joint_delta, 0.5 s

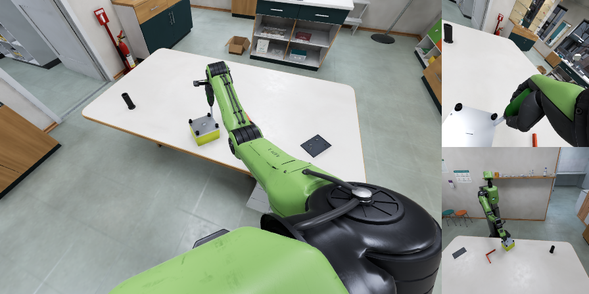R joints 51 6 58 -72 7, 732 -221 982, 0 1 -100, 98 -18 0, 28, tips 16 24 124, 24 66 125, 6 67 126, -10 43 56. Torso joints 762. Base. Head -22 56. Camera 115 -27 1505, 52 -21 -83, -38 -93 0

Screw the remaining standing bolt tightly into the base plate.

R501500486512500485t504532488i497484495m499484494r500500500 B500500500 E500499
